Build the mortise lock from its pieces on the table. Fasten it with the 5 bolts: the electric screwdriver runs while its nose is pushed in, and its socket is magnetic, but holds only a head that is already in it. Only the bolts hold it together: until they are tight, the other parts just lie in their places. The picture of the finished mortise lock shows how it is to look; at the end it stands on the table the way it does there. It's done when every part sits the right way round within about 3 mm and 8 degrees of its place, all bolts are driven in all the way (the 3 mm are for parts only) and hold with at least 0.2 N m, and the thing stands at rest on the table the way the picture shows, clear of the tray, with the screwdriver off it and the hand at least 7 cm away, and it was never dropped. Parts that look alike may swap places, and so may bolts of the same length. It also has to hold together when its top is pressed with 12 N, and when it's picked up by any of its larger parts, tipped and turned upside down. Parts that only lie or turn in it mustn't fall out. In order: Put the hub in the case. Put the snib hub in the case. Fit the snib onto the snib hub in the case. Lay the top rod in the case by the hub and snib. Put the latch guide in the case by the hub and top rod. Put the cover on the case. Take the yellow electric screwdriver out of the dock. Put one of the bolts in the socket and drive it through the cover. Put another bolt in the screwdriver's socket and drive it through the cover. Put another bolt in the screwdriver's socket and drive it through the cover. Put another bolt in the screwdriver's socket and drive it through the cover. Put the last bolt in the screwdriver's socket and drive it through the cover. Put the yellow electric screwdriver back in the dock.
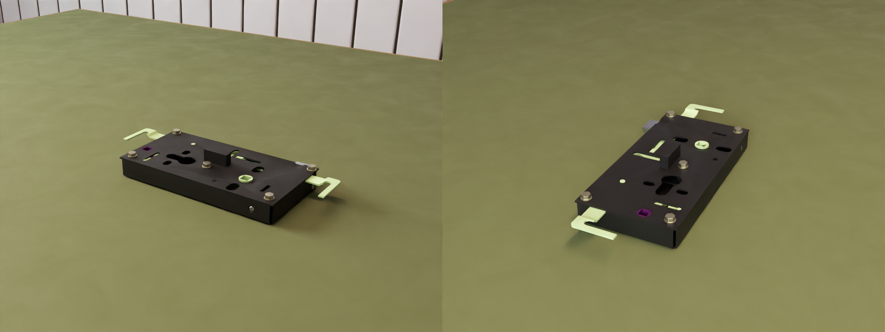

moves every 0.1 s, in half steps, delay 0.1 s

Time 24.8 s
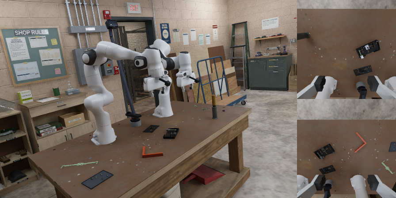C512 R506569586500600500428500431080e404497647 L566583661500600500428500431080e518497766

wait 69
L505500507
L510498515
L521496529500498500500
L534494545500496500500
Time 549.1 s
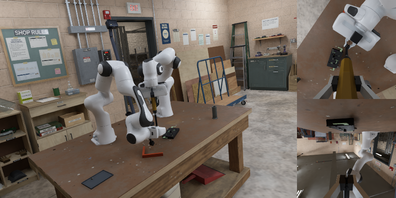C512 R498630607554512583416500555004e438520615 L497586607500600500400500502028e540522718

hold
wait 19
R500498500500500500515
R500498500500500500510
hold
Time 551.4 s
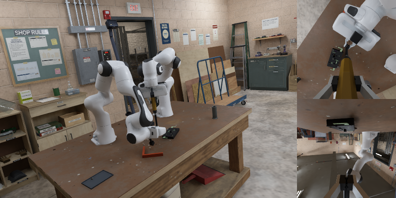C512 R498630607555513583416500555005e438520615 L497586607501600500400501502028e540522718

hold
hold
R498504501
R498506501
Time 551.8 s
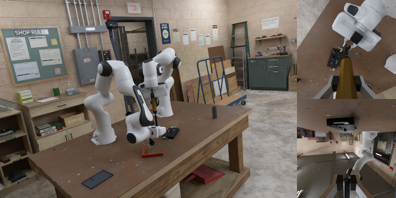C512 R498629607555512583416500555014e438519615 L497587607501600501400501502028e540522718

hold
R500502500
R500502500
R498502497
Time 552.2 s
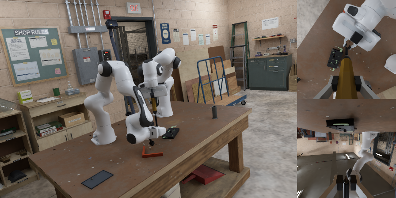C512 R498630608555512583416500555014e438520614 L497587607500600500400500502028e540522718

R495500493
R494500487
R489502481
R480502472496500498500 L501498502
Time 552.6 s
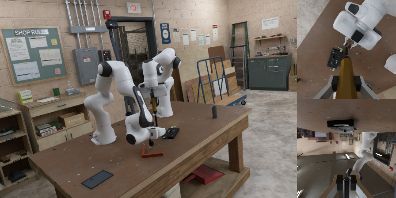C512 R496630605555513583416500555014e438521613 L497587607501600500400501502028e540522718

R470502465489498491500 L502498503
R461502459477496484500 L507498510
R453500455465492478500 L517500520
R447498449455488471500 L529500534
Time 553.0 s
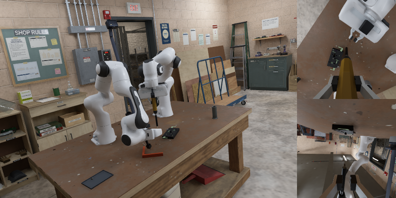C512 R488631597554520582416518551014e434519612 L499587609501600500400501502028e541520721

R439500445446484465500 L541502547
R435502443439478462500 L549506559
R434500441436474462500 L555510569
R434502441438470463500 L560512575e501454575
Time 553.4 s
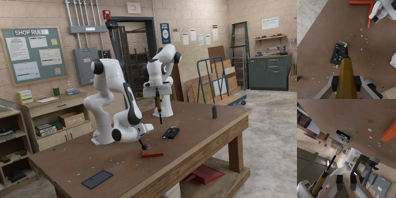C512 R475631585550540577421558521014e427514613 L509589621500600500400500502028e543511733

R431504441440468464500 L564516577
R434508441441464465500 L564522577
R434508441441460468500 L561524577
R434510441442456473500e484488509 L561528577
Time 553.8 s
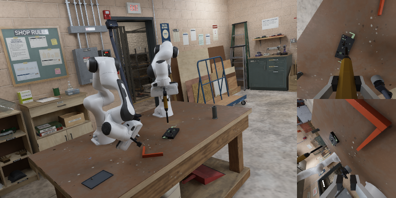C512 R462632573545557569438576479014e423512614 L520593636500600500400500502028e540504746

R433512439444454473500 L561534577
R433516442446452475500 L559538573
R431516441448448478500 L552536564
R433516442449444480500 L542534549
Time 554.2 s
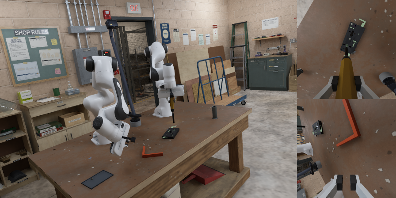C512 R447635561537574556470566431014e419510614 L533600651499600500400499502028e518499757

R431518441451442483500 L527534532
R431520441452442485500 L515530518
R433524439453440489500 L507526510
R431526441455436492500 L501518502
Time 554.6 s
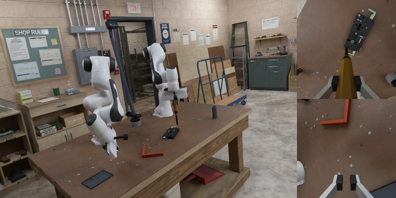C512 R431639546526589538520534408014e416510612 L538608658500600500400500502028e516499758

R434524441458434495500 L500512500
R431526441462434498500
R431528441464434501500e506516477 L500502500
R433530442463434504500
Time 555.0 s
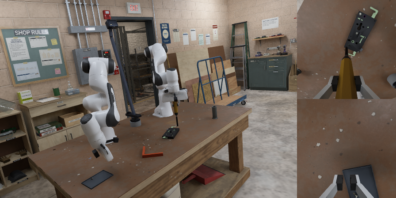C512 R416644533514597521565507424014e415513607 L538610658500600500400500502028e518499758

R437530442466434507500
R442534448472440510500
R453536457480450509500
R465536471486466508500
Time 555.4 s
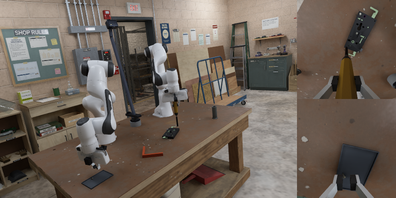C512 R405650523504600506590499456014e414516602 L538610658500600500400500502028e518499758

R480534482489480505500
R491528491494490502500
R498520497
R500512500498500501500
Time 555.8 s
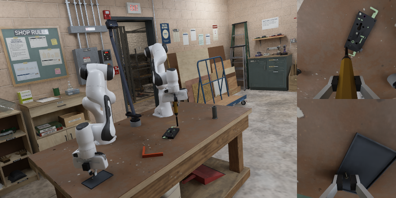C512 R401657520501600500595499470014e413521596 L538610658500600500400500502028e518499758

L500498500
hold
hold
hold
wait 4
